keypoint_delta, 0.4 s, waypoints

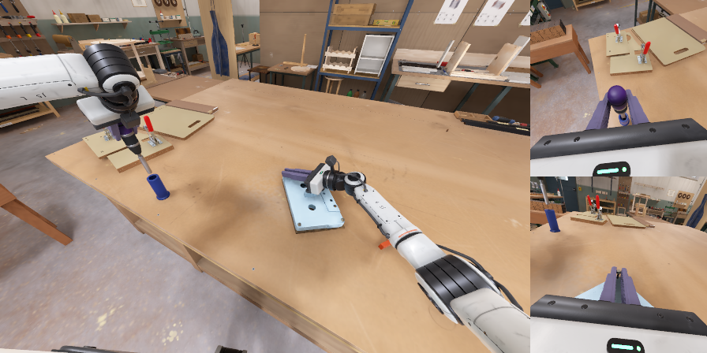R 86 477 534, -75 33 58, 61 0 79, 11. L -407 257 463, -56 70 44, 61 0 79, 34. Base. Camera 529, 0 68 73, 100 0 0

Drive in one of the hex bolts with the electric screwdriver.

R500500501491499488509499511 L500499500494501492506501508 B500500500
